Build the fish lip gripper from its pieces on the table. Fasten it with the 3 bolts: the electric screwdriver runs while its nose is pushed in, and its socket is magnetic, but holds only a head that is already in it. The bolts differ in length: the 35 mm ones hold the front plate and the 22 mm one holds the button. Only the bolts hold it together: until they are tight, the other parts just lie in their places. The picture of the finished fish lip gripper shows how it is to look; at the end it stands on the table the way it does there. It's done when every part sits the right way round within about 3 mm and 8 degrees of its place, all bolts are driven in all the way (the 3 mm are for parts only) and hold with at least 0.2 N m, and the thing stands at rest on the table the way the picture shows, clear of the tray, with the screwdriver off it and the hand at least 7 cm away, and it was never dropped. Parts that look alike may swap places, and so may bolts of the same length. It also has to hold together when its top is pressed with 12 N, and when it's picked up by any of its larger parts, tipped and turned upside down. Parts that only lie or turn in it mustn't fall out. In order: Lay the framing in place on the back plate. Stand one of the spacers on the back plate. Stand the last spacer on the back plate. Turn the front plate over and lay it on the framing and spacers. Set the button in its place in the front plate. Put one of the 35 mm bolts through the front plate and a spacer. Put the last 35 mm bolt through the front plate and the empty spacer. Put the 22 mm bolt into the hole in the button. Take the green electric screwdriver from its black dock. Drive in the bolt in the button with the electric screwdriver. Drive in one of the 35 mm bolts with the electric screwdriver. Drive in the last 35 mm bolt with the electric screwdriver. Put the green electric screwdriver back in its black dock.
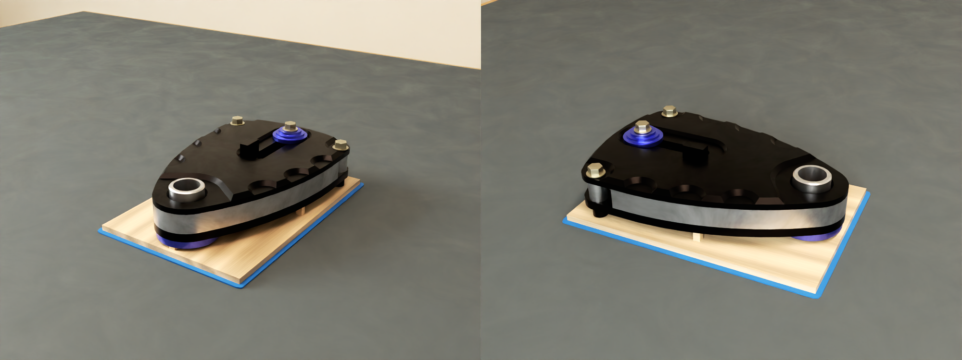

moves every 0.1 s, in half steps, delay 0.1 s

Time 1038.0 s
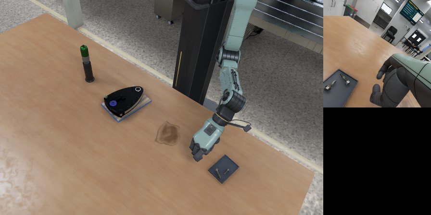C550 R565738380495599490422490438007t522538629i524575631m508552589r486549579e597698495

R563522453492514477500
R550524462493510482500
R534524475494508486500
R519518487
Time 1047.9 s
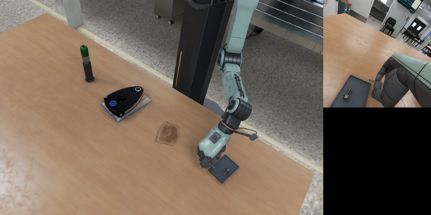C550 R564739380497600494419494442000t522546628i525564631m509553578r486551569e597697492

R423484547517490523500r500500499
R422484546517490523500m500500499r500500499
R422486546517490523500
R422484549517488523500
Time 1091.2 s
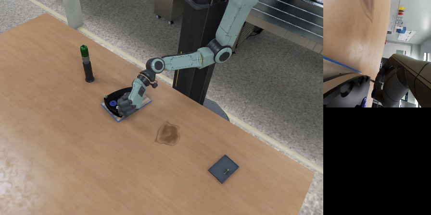C550 R468731434413546482517494402000t522546629i525564631m509554576r486552567e589699512

R506502503497500517500
R506504500498500516500
R506506500497500514500
R504504501497500514500
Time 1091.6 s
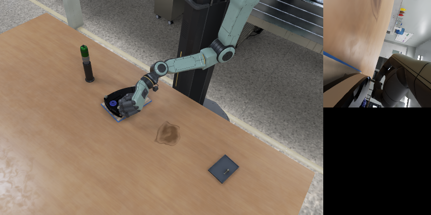C550 R469731434409536481518494402000t522546629i525564631m509554576r486552567e592699513

R504504501498500513500
R504506501498500510500
R504506501499500507500
hold
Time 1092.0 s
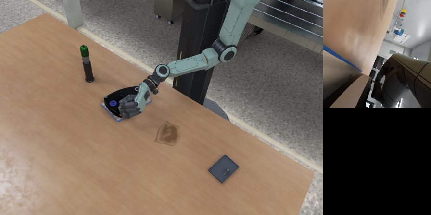C550 R470732435405526480519494402000t522546629i525564631m509554576r486552567e595700514

hold
hold
hold
hold
Rt500503499i501494496
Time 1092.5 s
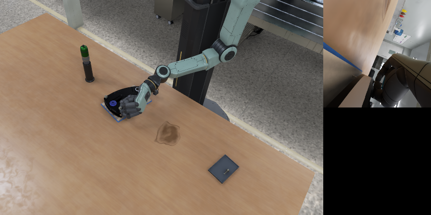C550 R470732435405525480519494402000t522546629i525564631m509554576r486552567e595700514

Rt500501500i500498499
Rt500499500i500501500
hold
Rt500499500i500501500
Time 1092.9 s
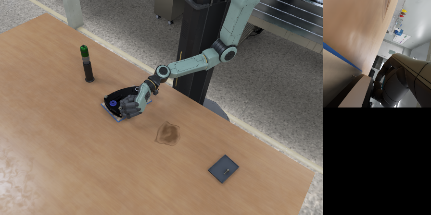C550 R470732435405525480519494402000t522546629i525565631m509554576r486552567e595700514

Rt500498500i500502500
Rt500497500i499503500
Rt500494500i499507500m500499503r500499503
Rt500494500i499507500m500498508r500498507
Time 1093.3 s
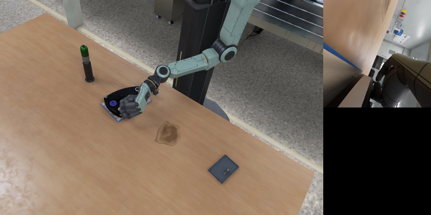C550 R470732435405525480519494402000t522542629i524569631m509554577r486551568e595700514

Rt500497500m500498509r500497508
Rm499500507r500498507
Rm499501505r500499505
Rm500500503
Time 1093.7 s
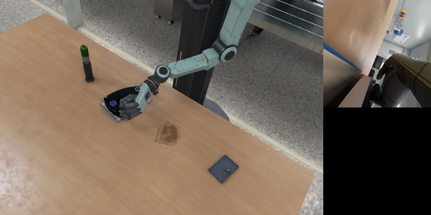C550 R470732435405525480519494402005t522539629i524574631m508552587r486548578e595700514

R500498500m500500503r500500502
hold
R507492501
R514484503
